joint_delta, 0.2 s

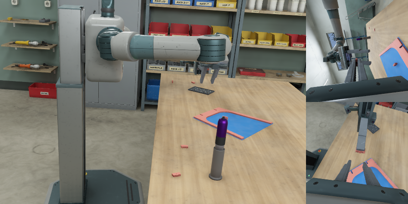R joints 97 38 -96 109 -74 58 -22, 569 -37 188, 0 50 -86, 100 1 0, 46. L joints 57 46 -66 106 -30 36 9, 570 11 238, -1 -100 -1, 1 1 -100, 7. Torso joints 631. Base. Camera 55 -1655 632, 14 93 -33, 99 -13 6

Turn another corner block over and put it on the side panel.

R500500500500499499501500 L495498504499505499497493 B500500500
